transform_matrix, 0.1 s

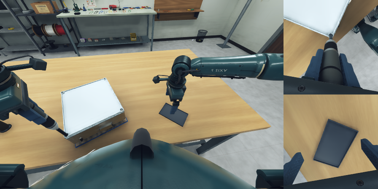R 431 -145 118, 0 -1 -100, 100 0 0, 110. L 266 308 263, -1 1 -100, -76 -65 0, 29. Base. Head 0 48. Camera 108 0 532, 67 0 -74, 0 -100 0
right matrix: -0.003 1.000 0.000 0.431 1.000 0.003 -0.006 -0.145 -0.006 0.000 -1.000 0.118; gripper: 0.110
left matrix: 0.648 -0.762 -0.008 0.266 -0.762 -0.648 0.012 0.308 -0.015 -0.001 -1.000 0.263; gripper: 0.029
base: 0.000 0.000 0.000
head: 0.000 0.835

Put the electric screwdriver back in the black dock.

right matrix: -0.003 1.000 -0.001 0.431 1.000 0.003 -0.006 -0.145 -0.006 -0.001 -1.000 0.117
left matrix: 0.647 -0.762 -0.008 0.266 -0.762 -0.647 0.011 0.308 -0.013 -0.001 -1.000 0.264; gripper: 0.015
